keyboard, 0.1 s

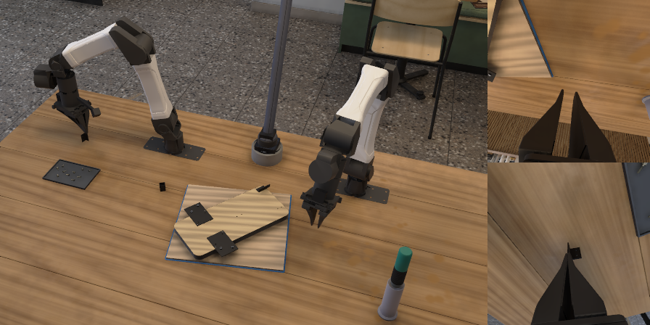R -502 1092 1458, -1 100 0, -54 0 -84, 0. L 200 1041 1001, -25 89 -37, 89 6 -45, 15. Camera 1150, 1 64 77, 100 -1 0

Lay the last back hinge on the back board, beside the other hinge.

R> a5 r4 s13 k1 j2 x1 L> a19 r5 s3 i1 q2 j4
